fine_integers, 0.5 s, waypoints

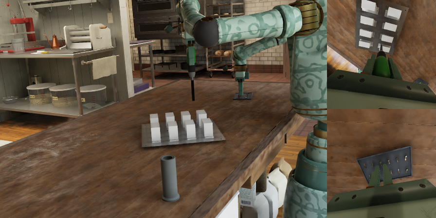R 502 -358 25, 0 0 -100, 26 -97 0, 9. L 490 231 281, 0 0 -100, 57 -82 0, 34. Base. Camera -202 1546 476, 52 -82 -25, -85 -52 -7
50201,-35762,2522,-31142,-4066,70,948,48950,23113,28115,-29944,-9359,6,3436,0,0,0

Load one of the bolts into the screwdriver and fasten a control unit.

50207,-35735,1355,-31142,-4057,43,974,48931,23101,28210,-29945,-9360,6,91,-2,2,0
